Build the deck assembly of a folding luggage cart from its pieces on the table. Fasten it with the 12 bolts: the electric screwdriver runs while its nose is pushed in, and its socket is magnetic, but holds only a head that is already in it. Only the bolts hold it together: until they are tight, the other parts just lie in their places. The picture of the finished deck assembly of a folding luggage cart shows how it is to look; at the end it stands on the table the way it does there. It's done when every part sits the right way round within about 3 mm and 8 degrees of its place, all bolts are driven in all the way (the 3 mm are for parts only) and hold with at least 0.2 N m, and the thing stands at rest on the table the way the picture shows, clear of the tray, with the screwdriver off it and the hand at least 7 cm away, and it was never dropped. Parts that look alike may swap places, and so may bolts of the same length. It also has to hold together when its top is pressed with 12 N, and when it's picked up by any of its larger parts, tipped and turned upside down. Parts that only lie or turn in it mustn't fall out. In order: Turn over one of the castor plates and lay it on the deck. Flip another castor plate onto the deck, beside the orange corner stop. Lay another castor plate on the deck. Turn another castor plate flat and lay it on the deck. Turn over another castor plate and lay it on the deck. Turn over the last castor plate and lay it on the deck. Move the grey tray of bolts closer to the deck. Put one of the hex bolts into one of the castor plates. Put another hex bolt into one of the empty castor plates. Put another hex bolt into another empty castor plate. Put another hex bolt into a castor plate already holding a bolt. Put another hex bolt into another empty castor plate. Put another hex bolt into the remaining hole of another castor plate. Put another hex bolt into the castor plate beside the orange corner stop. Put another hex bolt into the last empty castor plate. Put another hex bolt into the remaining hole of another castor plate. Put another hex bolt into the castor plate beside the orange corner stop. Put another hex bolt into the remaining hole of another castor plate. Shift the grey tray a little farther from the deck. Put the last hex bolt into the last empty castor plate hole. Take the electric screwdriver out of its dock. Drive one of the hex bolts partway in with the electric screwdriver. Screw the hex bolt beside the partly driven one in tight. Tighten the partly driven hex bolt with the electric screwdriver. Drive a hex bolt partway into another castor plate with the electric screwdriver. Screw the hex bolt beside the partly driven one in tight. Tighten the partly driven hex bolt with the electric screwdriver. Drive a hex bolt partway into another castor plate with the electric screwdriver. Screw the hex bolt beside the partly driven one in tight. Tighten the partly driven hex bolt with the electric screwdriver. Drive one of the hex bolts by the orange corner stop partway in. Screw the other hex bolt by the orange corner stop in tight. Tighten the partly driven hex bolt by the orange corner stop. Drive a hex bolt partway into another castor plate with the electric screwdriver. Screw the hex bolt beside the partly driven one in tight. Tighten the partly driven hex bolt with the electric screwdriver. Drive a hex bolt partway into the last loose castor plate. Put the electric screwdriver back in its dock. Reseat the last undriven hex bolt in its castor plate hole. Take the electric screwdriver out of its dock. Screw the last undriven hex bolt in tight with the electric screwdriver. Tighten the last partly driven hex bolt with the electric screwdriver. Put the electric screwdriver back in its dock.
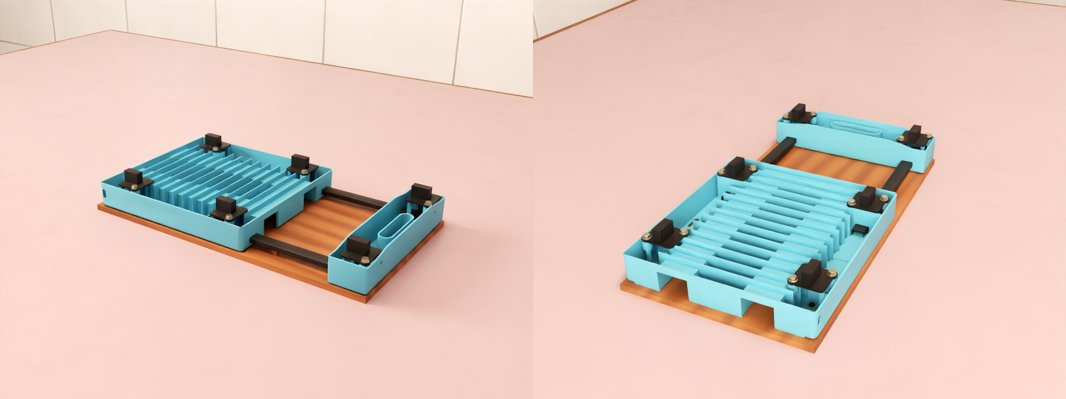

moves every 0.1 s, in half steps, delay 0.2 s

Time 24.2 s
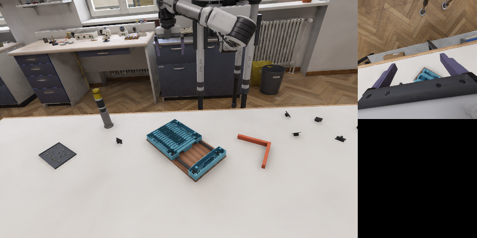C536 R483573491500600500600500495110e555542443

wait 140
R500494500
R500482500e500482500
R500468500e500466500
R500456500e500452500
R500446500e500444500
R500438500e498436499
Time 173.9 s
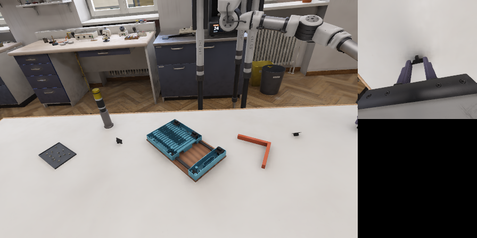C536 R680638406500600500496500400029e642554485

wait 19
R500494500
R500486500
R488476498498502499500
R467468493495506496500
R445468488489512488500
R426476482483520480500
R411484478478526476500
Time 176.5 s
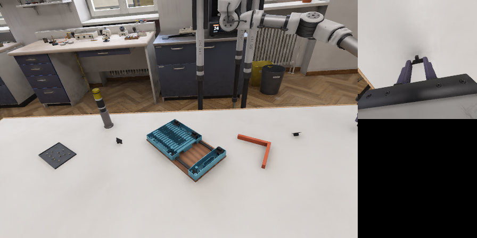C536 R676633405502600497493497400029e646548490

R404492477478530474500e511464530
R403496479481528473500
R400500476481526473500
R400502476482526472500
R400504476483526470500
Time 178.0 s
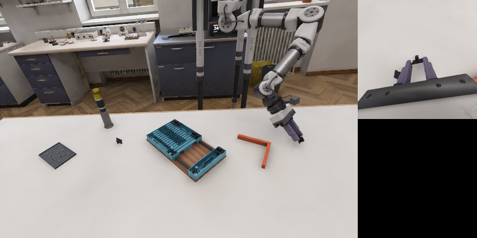C536 R603635389552564443429494430029e630546467

R474514494496504492500
R488516498
R497516500
R502514501
R500508500
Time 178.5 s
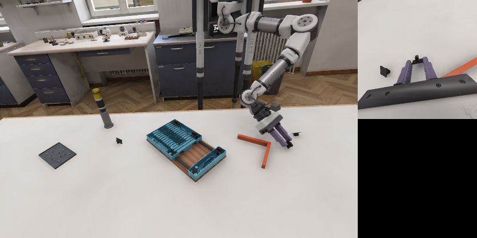C536 R596638387555557439426499433029e625551461

hold
R500500500
hold
R500500500501500498500
hold
hold
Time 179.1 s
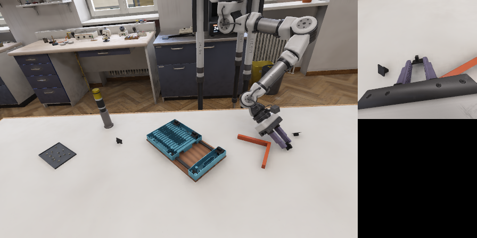C536 R596640387555557439426500433029e625552461

hold
hold
hold
R500500500500500500517
hold
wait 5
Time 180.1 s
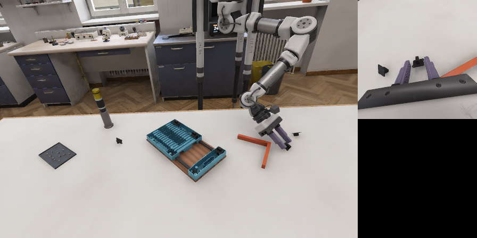C536 R596640387555557440426500433046e624552461

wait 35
R500496500
R500486500
R500472500
R502460501503500503476
R502462501514500514500
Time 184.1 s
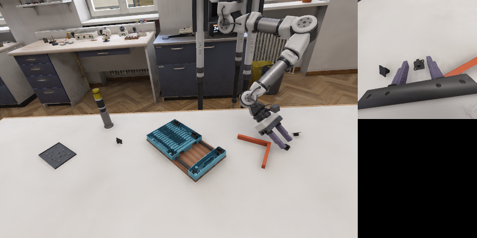C536 R596637387555557439426500433046e625550461

R500474500531500528500
R502486501543500539500
R500494500548500543500
R499498502548500545500
R496502502548500545500
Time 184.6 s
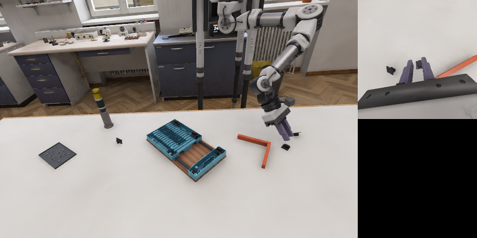C536 R596631387537584460426501432022e631541468

R496504502545500543500
R494504500539500538500
R497504500531500528500
R499502502520500520500
R499502502512500510500
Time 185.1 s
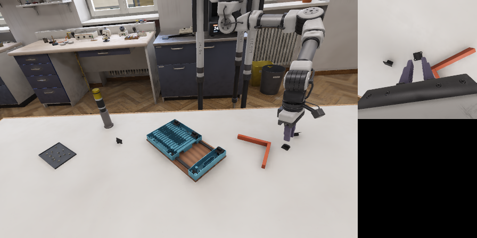C536 R595631387504600495426500432022e631546468

hold
hold
hold
hold
hold
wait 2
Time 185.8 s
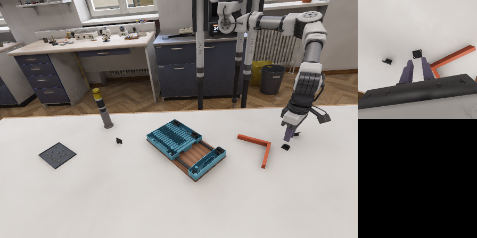C536 R595631387500600500426500432022e630547467

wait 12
R500502500
R500508500
R500516500500502500500
R497528500
R497536500
R497536500
R500530500
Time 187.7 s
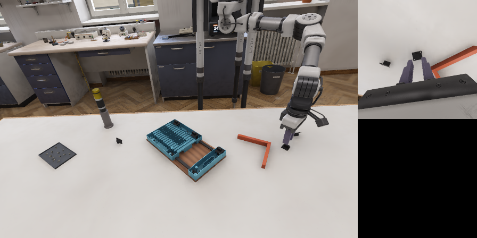C536 R595637387500600500426500433022e630550466

R500520500
R500512500
R500504500
hold
R500500500500502500478
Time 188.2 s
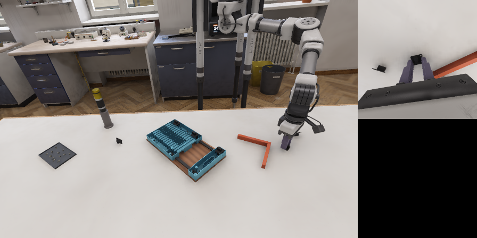C536 R595642387500600500426500433022e629553465

R500500500
hold
hold
hold
hold
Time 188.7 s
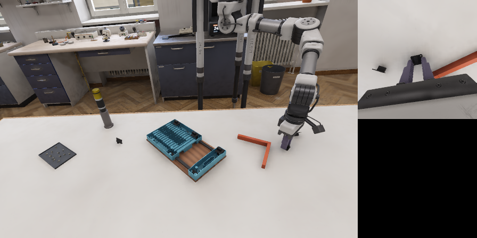C536 R595642387500600500425500434007e629553465

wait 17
R500494500
R500484500
R493470499
R480454499500504500500
R462448499500520500500
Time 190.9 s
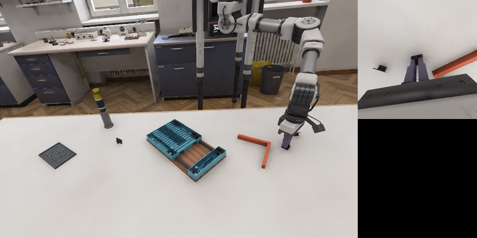C536 R594639387500600500425500434007e629551466

R440454500500544500500
R427462497500562500500
R424472497500570500500
R424480497500570500500
R423484498500570500500
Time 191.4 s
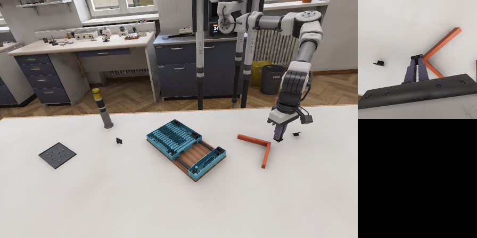C536 R581628387500600500407500463007e625545461

R422486497500570500500
R420490496502570501500
R419492494502570501500
R417494496499568502500
R416496498499568502500
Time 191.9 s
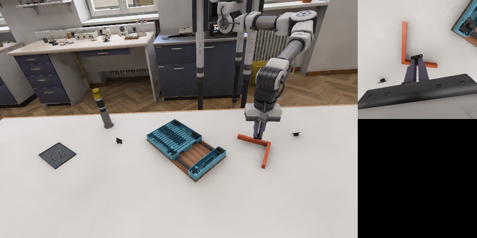C536 R560624386500600501404500527007e615545453

R414498496500570500500
R413498495500570500500
R412500496500570500500
R413500498500570500500
R410502498499570502500
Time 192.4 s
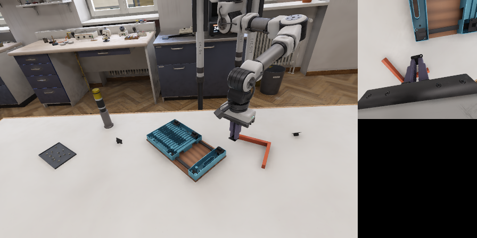C536 R537623385500600501439499579007e600546445

R410504498499570502500
R410506498498570499500
R410506495498570499500
R409506497500570500500
R409506497500570500500
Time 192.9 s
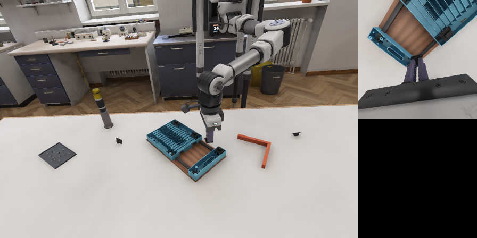C536 R514624385500600500499500600007e581549439

R409508497500570500500
R412510496499568502500
R419512497499560502500
R434510497499548502500
R453508497500534500500
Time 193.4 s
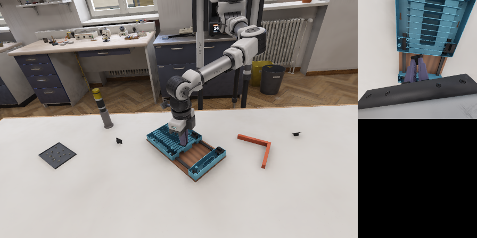C536 R490626384500600500558500581007e559552437

R473504498498522499500
R487502500
hold
hold
hold
